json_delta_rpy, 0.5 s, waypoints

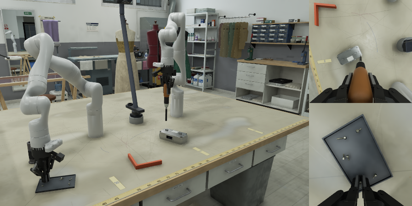R 418 -703 29, 0 0 -100, 64 -77 0, 6. L 311 24 287, 1 -1 -100, -99 14 -1, 36. Camera 1424 -866 599, -78 56 -27, 58 81 0

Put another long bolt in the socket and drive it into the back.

{"right": {"position": {"x": 4.6, "y": 3.9, "z": 7.1}, "grip": 0.04}, "left": {"position": {"x": 0.0, "y": 0.0, "z": 1.1}, "grip": 0.23}}
